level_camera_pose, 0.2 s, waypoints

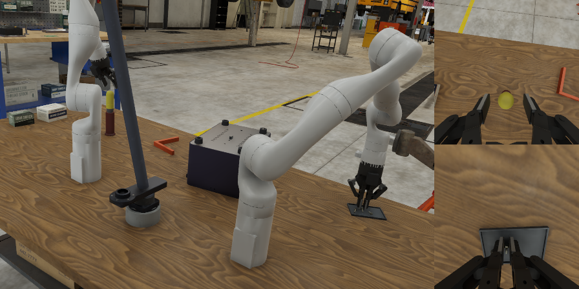R 556 598 1172, -1 100 -8, 99 0 -16, 9. L -434 388 1689, 22 87 45, 90 0 -44, 57. Camera 627, 3 35 94, 100 -10 0
R639650543499600492599500484009 L392597672522587545590500456057

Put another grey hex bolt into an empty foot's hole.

R639647543499600492599500484008 L391597672
